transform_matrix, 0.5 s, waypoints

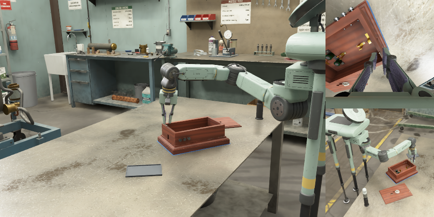R 763 103 896, 16 -10 -98, 86 51 9, 14. Base. Camera -55 1309 1359, 55 -79 -27, -82 -57 -3
matrix: -0.492 0.856 0.158 0.763 0.854 0.510 -0.100 0.103 -0.166 0.086 -0.982 0.896; gripper: 0.014
base: 0.000 0.000 0.000

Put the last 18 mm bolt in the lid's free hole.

matrix: 0.299 0.870 0.393 0.762 0.946 -0.217 -0.240 0.103 -0.124 0.443 -0.888 0.893
